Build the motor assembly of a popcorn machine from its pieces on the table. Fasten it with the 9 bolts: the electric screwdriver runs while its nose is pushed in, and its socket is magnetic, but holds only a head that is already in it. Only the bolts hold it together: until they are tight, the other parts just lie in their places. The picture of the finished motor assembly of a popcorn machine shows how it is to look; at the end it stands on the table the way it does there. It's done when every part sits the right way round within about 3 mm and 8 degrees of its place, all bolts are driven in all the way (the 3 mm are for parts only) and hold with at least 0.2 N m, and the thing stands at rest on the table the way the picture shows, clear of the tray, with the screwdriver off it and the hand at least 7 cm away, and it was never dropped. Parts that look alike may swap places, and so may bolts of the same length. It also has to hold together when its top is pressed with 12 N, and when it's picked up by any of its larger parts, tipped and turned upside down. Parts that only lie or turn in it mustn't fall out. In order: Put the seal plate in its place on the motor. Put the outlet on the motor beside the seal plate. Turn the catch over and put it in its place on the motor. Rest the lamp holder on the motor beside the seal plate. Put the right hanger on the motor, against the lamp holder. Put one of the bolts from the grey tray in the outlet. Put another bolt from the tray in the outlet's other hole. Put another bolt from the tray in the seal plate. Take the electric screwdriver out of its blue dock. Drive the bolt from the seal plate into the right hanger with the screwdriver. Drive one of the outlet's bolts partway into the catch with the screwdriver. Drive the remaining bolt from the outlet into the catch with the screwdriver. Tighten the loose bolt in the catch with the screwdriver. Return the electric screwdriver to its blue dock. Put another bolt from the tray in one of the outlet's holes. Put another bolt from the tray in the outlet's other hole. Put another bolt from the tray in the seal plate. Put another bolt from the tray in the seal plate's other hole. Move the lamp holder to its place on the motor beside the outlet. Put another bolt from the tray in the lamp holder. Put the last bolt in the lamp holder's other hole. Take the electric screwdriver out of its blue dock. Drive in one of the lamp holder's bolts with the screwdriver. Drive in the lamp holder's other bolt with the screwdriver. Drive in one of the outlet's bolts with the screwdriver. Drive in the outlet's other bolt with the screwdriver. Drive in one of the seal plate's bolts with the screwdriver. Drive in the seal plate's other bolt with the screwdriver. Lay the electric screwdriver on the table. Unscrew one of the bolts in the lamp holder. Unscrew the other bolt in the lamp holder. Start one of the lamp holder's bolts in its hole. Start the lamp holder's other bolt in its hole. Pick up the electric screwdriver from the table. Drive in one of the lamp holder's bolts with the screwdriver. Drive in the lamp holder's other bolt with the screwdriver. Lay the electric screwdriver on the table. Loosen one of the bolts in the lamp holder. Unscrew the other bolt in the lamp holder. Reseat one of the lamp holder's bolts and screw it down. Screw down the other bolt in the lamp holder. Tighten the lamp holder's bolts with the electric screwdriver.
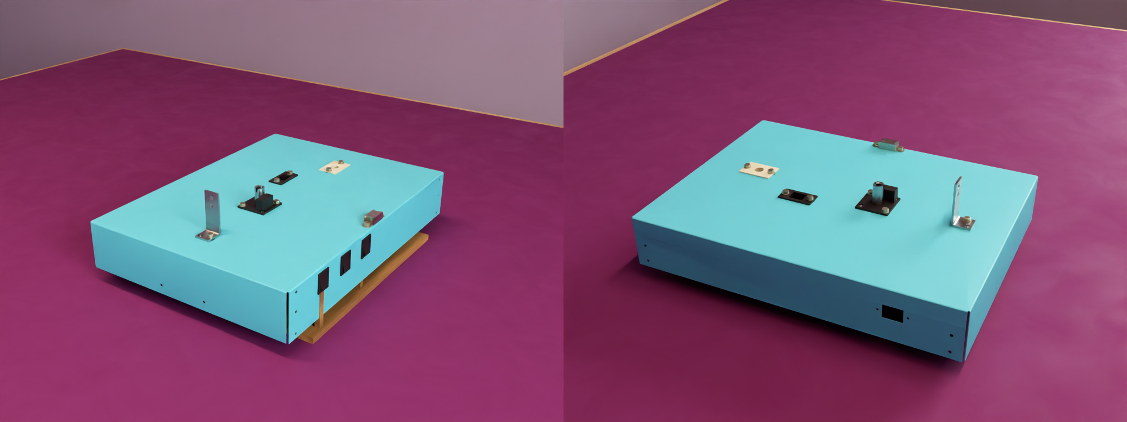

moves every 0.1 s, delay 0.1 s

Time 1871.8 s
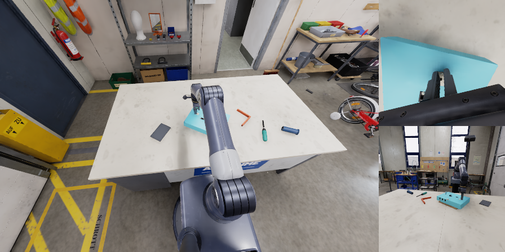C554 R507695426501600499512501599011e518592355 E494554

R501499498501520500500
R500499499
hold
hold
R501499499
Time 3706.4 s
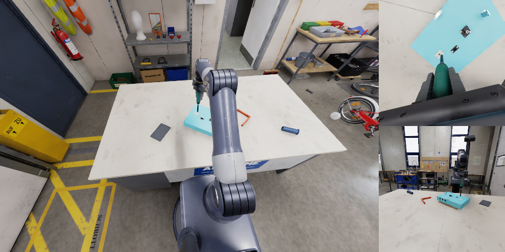C554 R512653423497600497558499419031e522568344 E494554

hold
hold
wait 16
R500493499500501500500
R499485500500502500500
R493487503500507500500
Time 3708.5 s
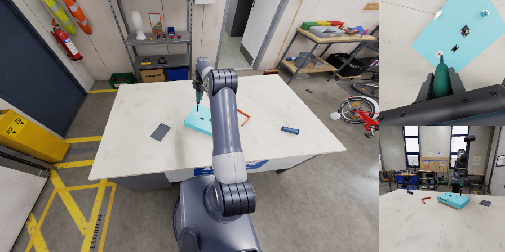C554 R515650421497600497558499418031e526566342 E494554

R486497506500516500500
R485507506500517500500
R491510504501510500500
R497508501501504500500
hold
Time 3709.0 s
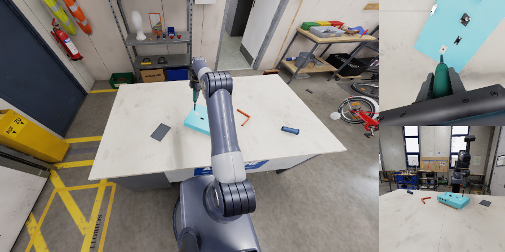C554 R509651424497600498539499408031e523569344 E494554

hold
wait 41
R501499500
R502501500
R503503499
R503504499
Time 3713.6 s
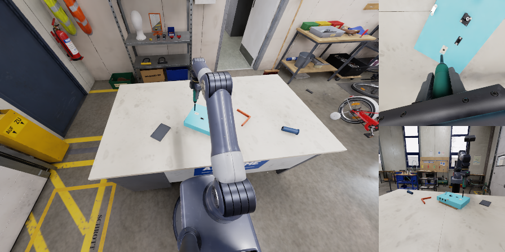C554 R510652425497600498539500408031e523570344 E494554

R502504499
R502504499
R503504499
R503504499
R502504499
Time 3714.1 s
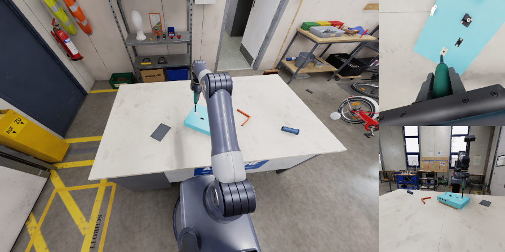C554 R511656425497600498539499408031e523571345 E494554

R501504499
R500503499
hold
hold
hold
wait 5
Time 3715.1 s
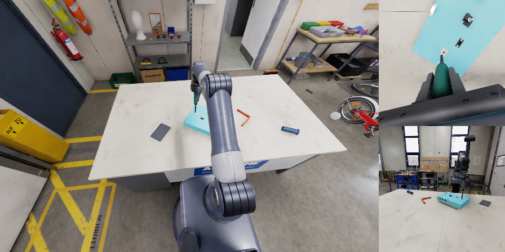C554 R511657425497600498539499408031e523572345 E494554

hold
hold
hold
hold
hold
hold
hold
hold
R501498499
hold
R501498498
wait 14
R501499499
hold
R501500499
hold
